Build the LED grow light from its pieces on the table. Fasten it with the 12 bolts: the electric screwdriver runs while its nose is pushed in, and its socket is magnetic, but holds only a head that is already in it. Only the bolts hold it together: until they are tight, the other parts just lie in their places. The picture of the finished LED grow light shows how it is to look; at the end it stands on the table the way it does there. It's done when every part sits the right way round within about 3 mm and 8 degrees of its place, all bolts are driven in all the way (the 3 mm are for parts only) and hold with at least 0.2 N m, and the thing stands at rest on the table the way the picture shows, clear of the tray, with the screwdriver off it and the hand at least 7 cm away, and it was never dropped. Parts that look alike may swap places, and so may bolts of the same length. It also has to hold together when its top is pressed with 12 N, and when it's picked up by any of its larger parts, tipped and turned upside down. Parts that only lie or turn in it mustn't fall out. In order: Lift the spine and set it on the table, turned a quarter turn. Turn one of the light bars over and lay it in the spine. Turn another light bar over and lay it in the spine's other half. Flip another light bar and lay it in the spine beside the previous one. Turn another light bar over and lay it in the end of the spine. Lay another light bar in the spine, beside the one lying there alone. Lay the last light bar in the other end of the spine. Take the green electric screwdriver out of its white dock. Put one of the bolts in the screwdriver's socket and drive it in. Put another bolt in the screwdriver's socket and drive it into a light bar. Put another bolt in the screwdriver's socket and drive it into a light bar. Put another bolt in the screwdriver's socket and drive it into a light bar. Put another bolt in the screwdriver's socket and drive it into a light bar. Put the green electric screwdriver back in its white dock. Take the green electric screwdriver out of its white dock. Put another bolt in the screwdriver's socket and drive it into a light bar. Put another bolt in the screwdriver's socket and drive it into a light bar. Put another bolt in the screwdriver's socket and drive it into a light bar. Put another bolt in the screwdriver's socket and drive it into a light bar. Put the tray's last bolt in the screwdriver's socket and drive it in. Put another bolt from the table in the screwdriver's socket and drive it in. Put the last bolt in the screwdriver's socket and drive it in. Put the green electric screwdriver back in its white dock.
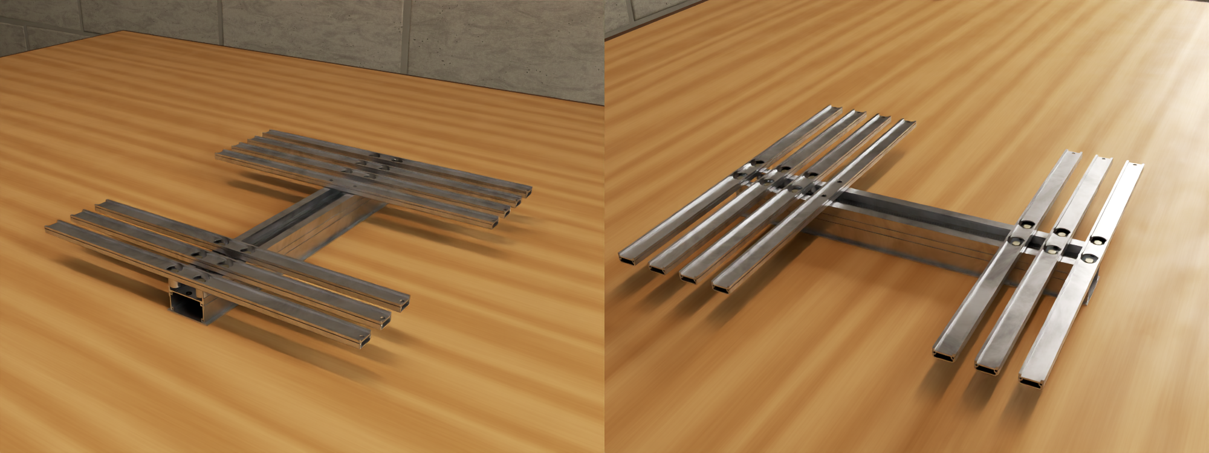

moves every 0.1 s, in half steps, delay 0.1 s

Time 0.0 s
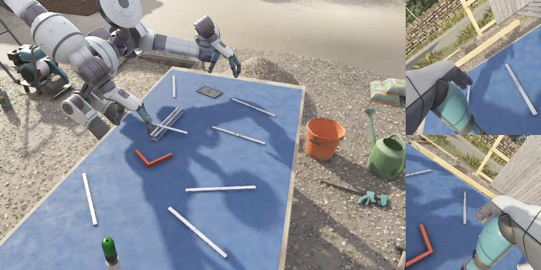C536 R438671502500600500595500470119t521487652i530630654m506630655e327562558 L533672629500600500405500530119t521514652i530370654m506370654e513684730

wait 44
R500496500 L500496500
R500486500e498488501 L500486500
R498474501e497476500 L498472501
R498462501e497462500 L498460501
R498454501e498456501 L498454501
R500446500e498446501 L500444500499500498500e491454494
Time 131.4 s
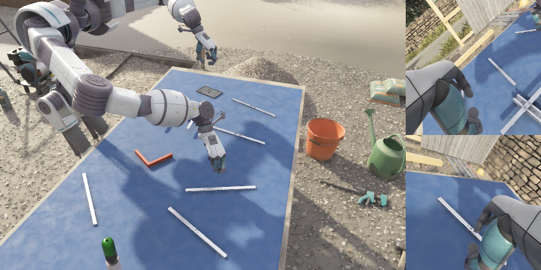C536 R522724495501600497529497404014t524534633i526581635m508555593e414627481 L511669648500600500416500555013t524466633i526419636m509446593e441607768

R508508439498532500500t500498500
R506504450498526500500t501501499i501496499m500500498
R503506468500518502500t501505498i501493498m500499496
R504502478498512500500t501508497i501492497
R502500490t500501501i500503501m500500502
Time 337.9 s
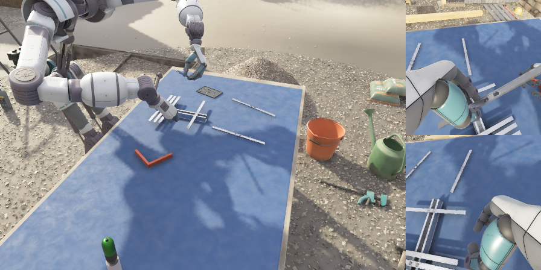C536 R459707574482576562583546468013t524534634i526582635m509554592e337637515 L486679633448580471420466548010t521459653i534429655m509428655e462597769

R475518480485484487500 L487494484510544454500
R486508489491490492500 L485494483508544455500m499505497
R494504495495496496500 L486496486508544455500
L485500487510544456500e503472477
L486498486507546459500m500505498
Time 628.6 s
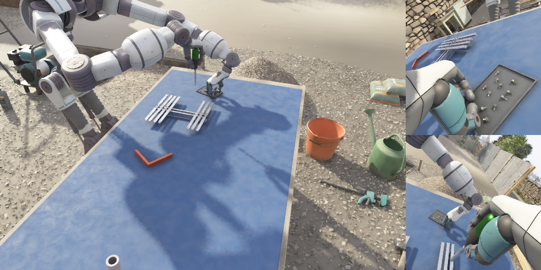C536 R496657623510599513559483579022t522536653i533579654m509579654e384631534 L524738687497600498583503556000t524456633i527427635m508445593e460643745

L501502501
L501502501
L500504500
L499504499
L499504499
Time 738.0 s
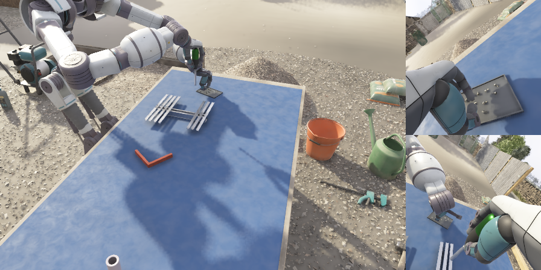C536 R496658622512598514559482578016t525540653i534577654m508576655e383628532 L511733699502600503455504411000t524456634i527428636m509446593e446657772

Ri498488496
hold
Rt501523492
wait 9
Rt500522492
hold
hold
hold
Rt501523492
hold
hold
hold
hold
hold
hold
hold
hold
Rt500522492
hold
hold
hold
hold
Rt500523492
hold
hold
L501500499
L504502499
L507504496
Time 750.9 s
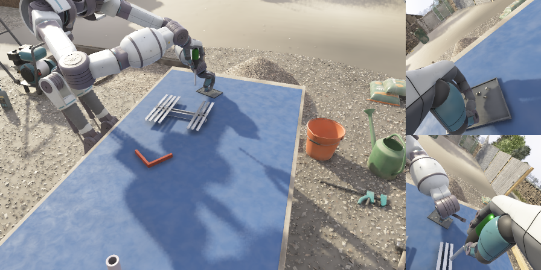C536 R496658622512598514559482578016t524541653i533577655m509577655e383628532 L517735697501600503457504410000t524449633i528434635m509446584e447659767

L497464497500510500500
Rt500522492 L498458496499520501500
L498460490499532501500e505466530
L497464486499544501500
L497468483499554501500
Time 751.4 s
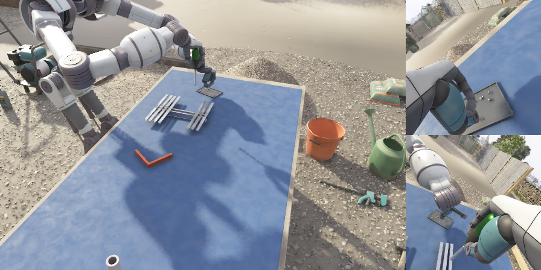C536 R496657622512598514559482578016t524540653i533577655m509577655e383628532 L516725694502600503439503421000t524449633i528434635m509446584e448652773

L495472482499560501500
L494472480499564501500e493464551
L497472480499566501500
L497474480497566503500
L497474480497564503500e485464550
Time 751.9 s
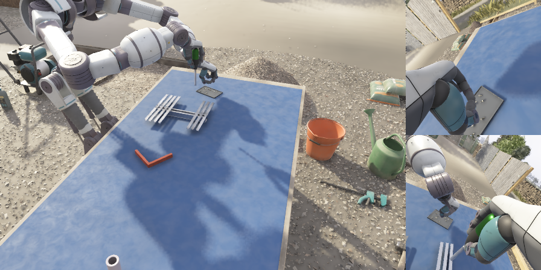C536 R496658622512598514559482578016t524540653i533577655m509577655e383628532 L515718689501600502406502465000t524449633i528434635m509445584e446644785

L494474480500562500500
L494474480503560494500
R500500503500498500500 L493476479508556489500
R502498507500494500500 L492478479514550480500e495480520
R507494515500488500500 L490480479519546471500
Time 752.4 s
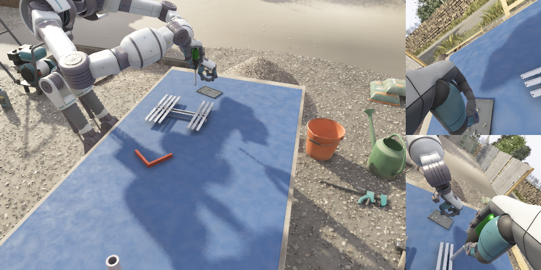C536 R496658623512598514558482579016t524540653i533577655m509577655e384628532 L514712684510599507401509515000t524449633i528434635m509445584e444638792

R510494524500482500500t501521493 L490484482525540463500
R516494535500474500500 L488486483527538457500
R521494545500468500500 L488490483529536456500
R524492550500462500500m499491496 L490490485529536456500e497504503
R522488555500460500500 L490490485527536454500
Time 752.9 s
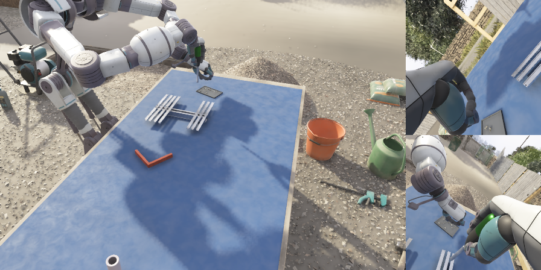C536 R500656634508598517534482592016t524540653i533577655m509576655e395630542 L513707680552583521423535554000t524449633i528434635m509446584e443638793

R524488556499460501500 L488488486527538454500
R524490556499460501500 L488490489529538456500t500498499
R522492558500460500500t500522492e565488574 L491490489529536456500e492500511
R522492558500460500500 L491492489527536454500
R522492558499462499500 L493490487526536456500
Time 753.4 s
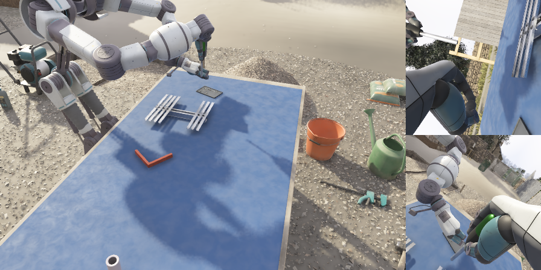C536 R505654646502598518503481598016t524540653i533577655m508576654e411628560 L512703677583554517457541581000t524449633i528434635m509445584e441639795

R523494563497466500500m500490496 L493492490527536457500
R518500570499474501500i499489496 L496490493526534458500e493492516
R516504579500482500500t501523492e543488574 L496494496523530464500
R511512578500488500500 L497496494518524473500
R510514571499494499500 L498496496512516481500
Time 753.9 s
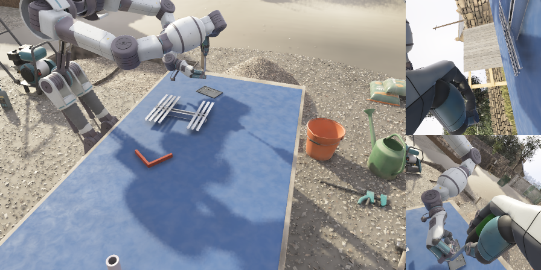C536 R510655666497598518481482596016t524541653i534577654m509577655e423626580 L512699674598520499495529596000t524449633i528434635m509445584e440637799

R505520552 L499500499507510490500
R502518535
R500512517
R499510507
hold
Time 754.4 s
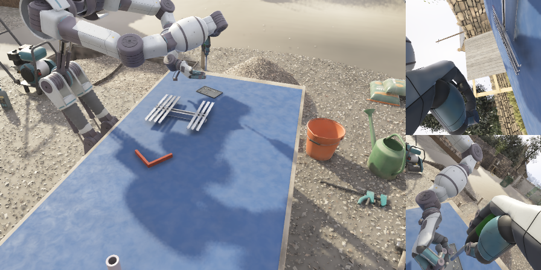C536 R511660673498598518481482597016t524541653i534577654m509577655e425628586 L511699673598517496499527596000t524449633i528434635m509445584e439637799

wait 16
Ri498489497
hold
hold
hold
hold
Rt501522492
hold
Rm500491496
hold
R500500500
R499504501
R497508500e498500493
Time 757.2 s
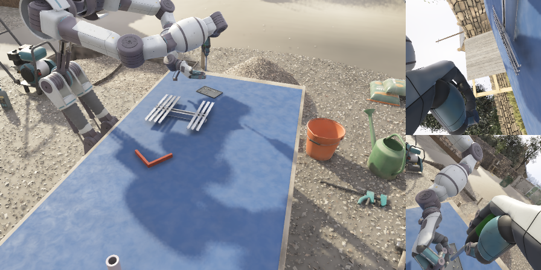C536 R511660673498598518481482597016t524540653i534577655m509577655e425628586 L511699673598518496499527596000t524449633i528434635m509445584e439637799

R496516499499500499500
R497522497500500497500
R499520499500500497500t502522492
R499516499
R497510500 L500498500
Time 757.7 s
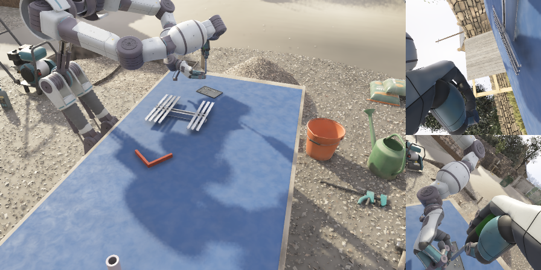C536 R510665672499598517481483597016t524541653i534577655m509577655e424631584 L511699673598518496499527596000t524449633i528434635m509445584e439637799

R499506501
hold
hold
hold
hold
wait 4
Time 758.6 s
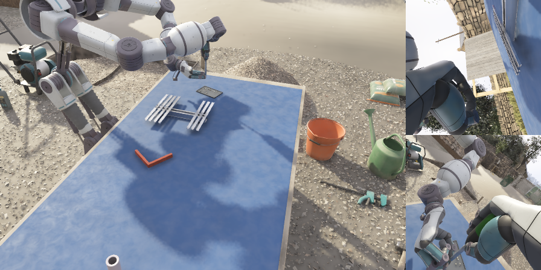C536 R510666673499599517481483597016t524541653i534577655m509577655e424631584 L511699673598517496499527596000t524449633i528434635m509445584e439637799

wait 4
R500500500
hold
R499502501
hold
hold
R500498500
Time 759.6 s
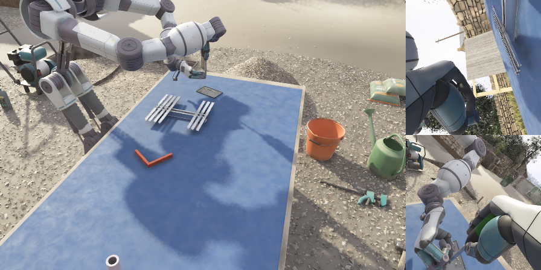C536 R510666673499599517481483597016t524541653i534577655m509577654e424631584 L511699673598517496499527596000t524450633i528434635m509445584e439637799

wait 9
R499500499
R499500499500502500500
R499500499500512500500
R499500499500524500500
R499500499500530500500
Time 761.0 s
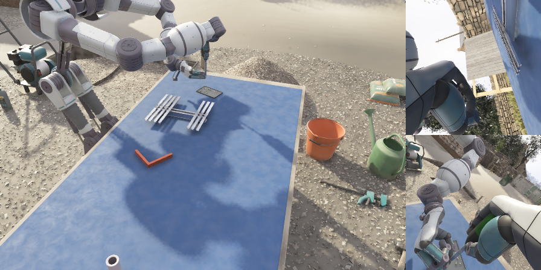C536 R510666673500599517489483598016t524541653i534577655m509577654e423632581 L512699673598518496499527596000t524450633i528434635m509445584e439637799

R499500499501532499500
R497500500501532499500
R497500500501534499500
R497500500500534500500e479498461
R497500500501532499500
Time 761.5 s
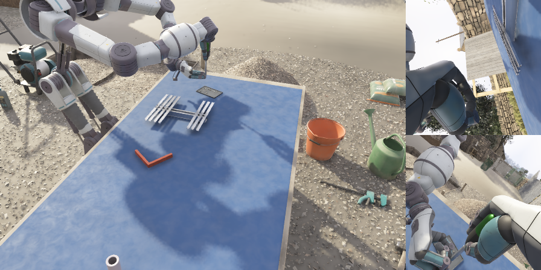C536 R510666673505599516514483598016t524541653i534577655m509577654e418633572 L511699673598517496499527596000t524450633i528434635m509445584e439637799

R497500500501532499500
R497500500503532500500
R499498501500532500500i498488496e487484473 L500500500
R499500501500532500500
R499498501500532500500
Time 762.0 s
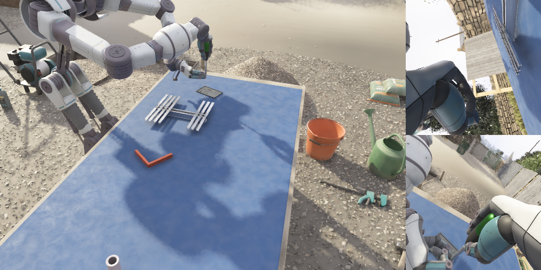C536 R510666673510599514544483588016t524541653i534577655m509577655e414631565 L512699673598517496499527596000t524450633i528434635m509445584e439637799

R499500501501532499500
R499498501501532499500 Lt501497498m500500499
R497498500500534500500e494484486 Lt501496498i500503499m500500498
R499498501500534500500 Lt501497499i500502500
R497498503500532500500
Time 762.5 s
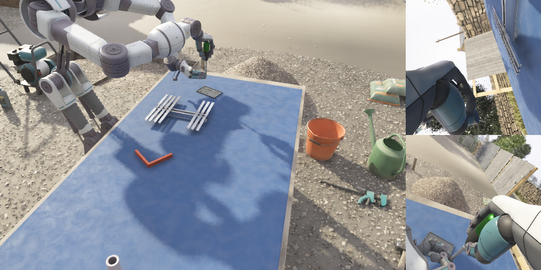C536 R510667673513599511567483572016t524541653i534577655m509577655e412628561 L512699673598517496499527596000t524450633i528434635m509445583e439637799

R497500503500532500500 Lm500500501
R499498501499532499500
R499498501499532499500 L500500500t501497498
R497498503500532500500e507500510 Lt501496498i501502499
R499498501500532500500 Lt501496497i501503498m500499498
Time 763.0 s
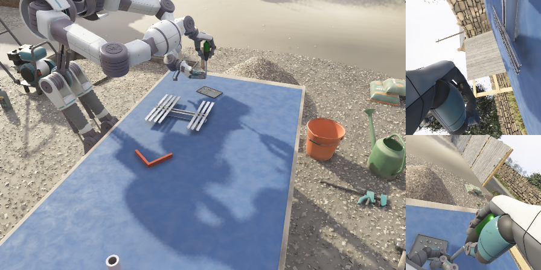C536 R510667673516598507583483553016t524541653i534577655m509577655e413629562 L512699673598517496499527596000t524450633i528434635m509445583e439637799

R500498503500532500500 Lt500496498i500502499m500500499
R500498503499532499500
R500498503499534499500i497488496 Lm500500501
R499498501499534501500 Lt501496498
R499500501499532501500e516500527 Lm500500501
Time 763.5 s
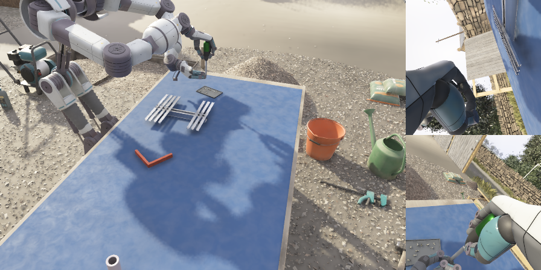C536 R510667673517598502596483524016t524541653i533577655m509577654e415631567 L512699673598517496499527596000t524449633i528434635m509445583e439637799

R499500501497532500500
R500500503499532499500
R500500503499534501500t501523492
R499500501499534501500
R500500503497532500500e519496535
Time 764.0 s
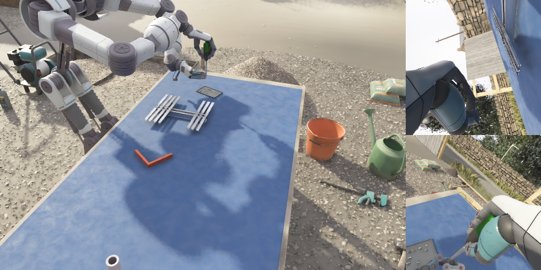C536 R510667673517599498598483496016t524541653i533577655m509577654e419632574 L511699673598517496499527596000t524449633i528434635m509445583e439637799

R499500501497530500500
R499498501497520500500
R500496500499510501500
R500494500 Li501503499
R500492500 Lt501495497i501504498m500500499
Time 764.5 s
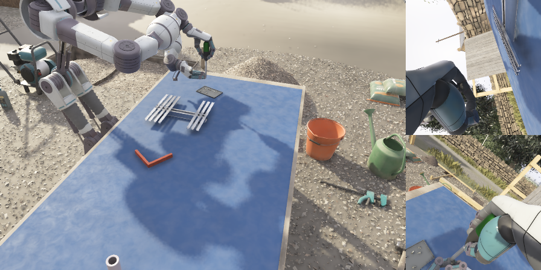C536 R510667674516599495597483481016t524541653i533577655m509577654e422632579 L511699673598517496499527596000t524449633i528434635m509445583e439637799

R499490499 Lm500499498
R500484500 Lm500499497
R500478500t501522492 Li500505498m500499497
R499472501 Lt501495498m500500498
R499474501
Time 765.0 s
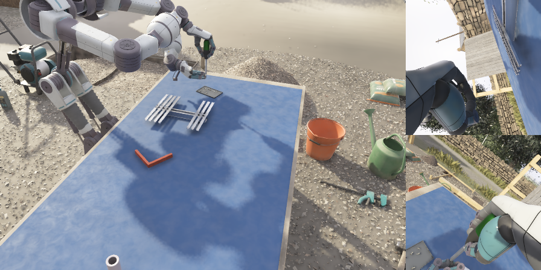C536 R510663674516599494597483481016t524541653i533577655m509577654e422630579 L512699673598518496499527596000t524449633i528435635m509444580e439637799

R500478500t501523492 Li501504498m500500499
R500488500
hold
hold
hold
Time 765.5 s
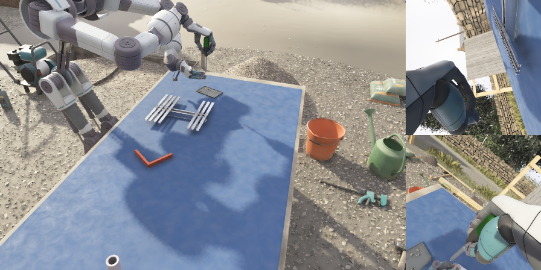C536 R510660674516599494597483481016t524541653i533577655m509577654e423629580 L511699673598518496499527596000t524448633i528435635m509444579e439637799

Lm500500501
hold
Rt501522492
hold
hold
Rt501523492
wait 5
R500496497t501522492 Lt501493497i501506497m500501501
R501490493e500488492 Lt502487493i502512493m500501502
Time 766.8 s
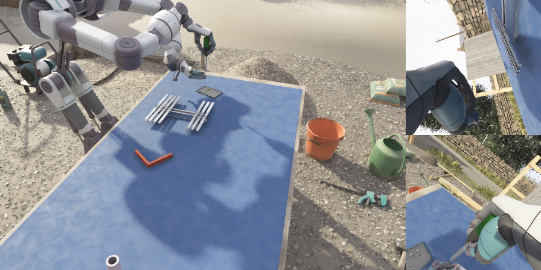C536 R510660674516599494597483481016t524541653i533577655m509577654e423629579 L511699673598518496499527596000t524448633i528436635m509444580e439637799

R501482484 L499500499t502489494i502510494
R501472470 L496502493499498504500t502492496i501508496m500500502
R496468455 L493502485496498513500t501493497i499506497m500500502
R492468434 L487506473493496524500t501498498i499502498m500500504
R486476417500498500500e462488430 L482510461491494533500t501505500i499496500m500500507
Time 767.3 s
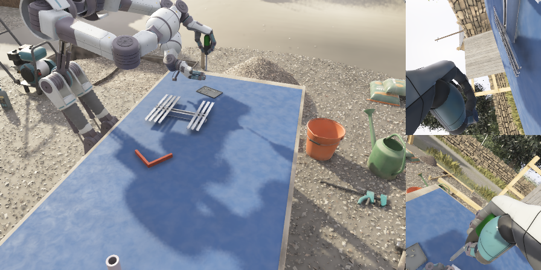C536 R509654665516599494597483481016t524541653i533577655m509577654e420625572 L510700671597526497495530595000t523447633i528436635m509445584e440638798

R484494410500492500500 L475518445487492543500t501508500i499492500m499500507
R483512411500486500500 L472520437484490551500m499500507e532494456
R487534418500480500500 L469524434483488558500t500504501
R494542425500472500500e433518422 L470520433483488558500m500500502
R500550431501466501500 L469522431481488560500
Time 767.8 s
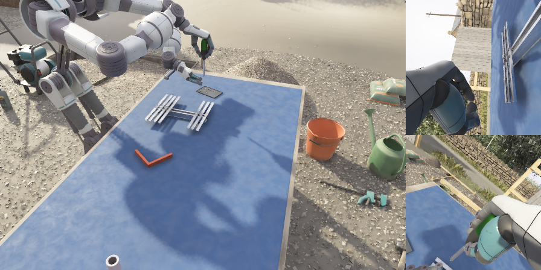C536 R506658644517598496598483495016t524541653i533577655m509577654e406628552 L502708656577564499472535589000t524455633i527428635m508445593e447637787

R504554435501460501500t500523492 L472522434481488560500e531488447
R504560438503458500500 L472526434483490561500
R506560436501458499500e441512449 L475526434483490558500
R507560438503460500500 L475526434483490558500
R509558436503460500500 L476528438483488558500
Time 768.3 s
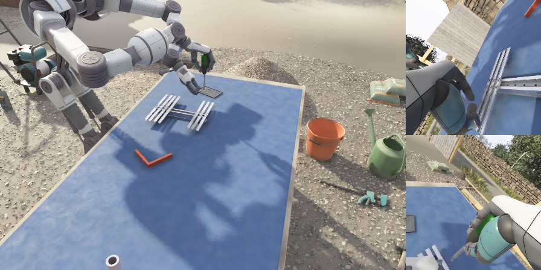C536 R507672629517599501595483526016t524541653i533577655m509577655e391631539 L495715640540591493449529581000t524456634i527428635m508445593e454636774

R507558438503458500500t501522492 L478530442483488556500e520494453
R509556439500460500500 L479532447484490551500
R509548447500466500500 L484534456485492541500
R506536459503474500500t501523492 L488534469489494531500
R502524474503482500500 L491534483493498519500
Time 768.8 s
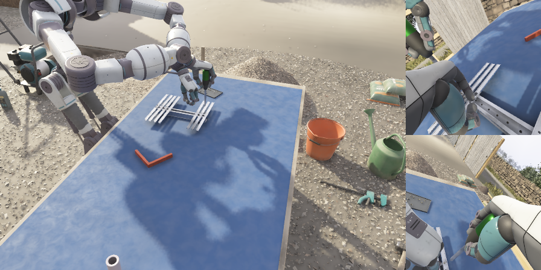C536 R509686615515599507582483556016t524541653i533577655m509577655e384633534 L488723626500598482433513573000t524456634i527428635m508445593e458637764

R501512484501490499500e497500497 L497526492497500509500
L499518499
R500500497 L500510500
hold
Rt501522492
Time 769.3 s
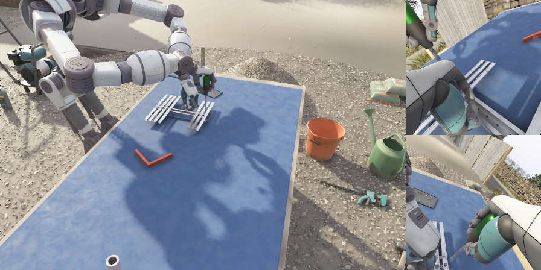C536 R510688612515598509578482560016t524541653i533577655m509577655e384634534 L487728624494598480432510573000t524456634i527428635m508445593e458639762

hold
hold
hold
Rt501523492
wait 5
Rt501522492
hold
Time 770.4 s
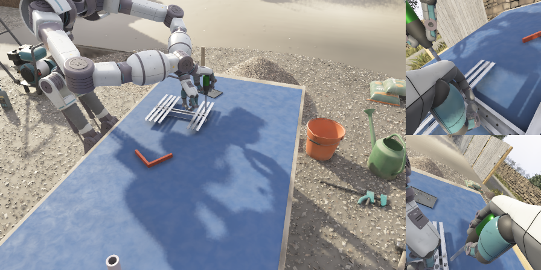C536 R510688612515598509578482560016t524541653i533577655m509577655e384634534 L487728624494598480432510573000t524456634i527428635m508445593e457639762

hold
hold
hold
hold
hold
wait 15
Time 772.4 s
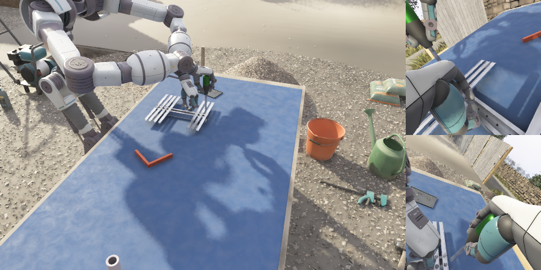C536 R510688612515598509578482560016t524541653i533577655m509577655e384634534 L487728624494598480432510573000t524456634i527428635m508445593e457639762

hold
R500500500
R500506500
R500510500
R499512501
R499510501
R499510499499500501500
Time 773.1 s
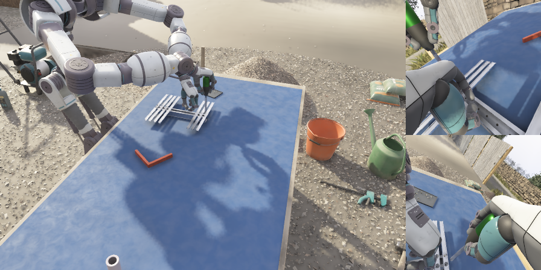C536 R510691612515598509578482560016t524541653i533577655m509577655e384635534 L487728624494598480432510573000t524456634i527428635m508445593e457639762

R499510499
R500510500
R499510501501500501500
R500510500
R500510500
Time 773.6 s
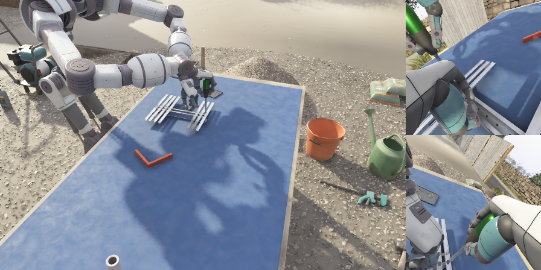C536 R509694612514599509578483560016t524541653i533577655m509577655e384636535 L487728624494598480432510573000t524456634i527428635m508445593e457639762

R500510500
R500508500
R500510500
R500510500
R500510500
